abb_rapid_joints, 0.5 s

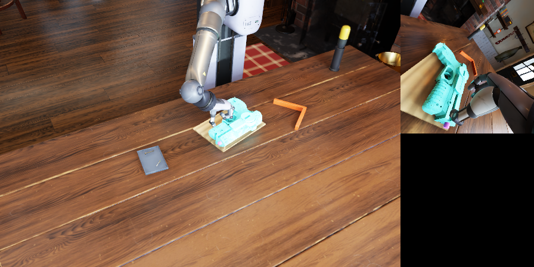R joints 114 30 -27 53 -132 91 37, 485 -380 94, 5 12 -99, 4 99 12, 31, tips 14 7 104, 14 64 91, 6 37 62, -8 34 55. Torso joints 699. Base. Camera 1262 -931 884, -64 38 -67, 51 86 1
MoveAbsJ [114.3,30.0,-27.4,53.4,-132.1,91.1,37.0], vmax, fine, tool0;
g_MoveTo 30.6;
Set_thumb [13.6,7.2,103.9];
Set_index [13.6,64.0,91.4];
Set_middle [5.6,36.8,62.4];
Set_ring [-8.3,34.0,55.4];
Set_torso [698.9];
Set_base [0.0,0.0,0.0];

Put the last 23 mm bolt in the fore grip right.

MoveAbsJ [124.6,28.1,-32.6,72.5,-122.5,74.4,43.7], vmax, fine, tool0;
g_MoveTo 12.7;
Set_thumb [13.9,19.4,90.7];
Set_index [14.6,50.6,91.5];
Set_middle [5.6,36.9,61.7];
Set_ring [-8.3,34.0,55.5];
Set_base [0.0,-0.2,0.0];
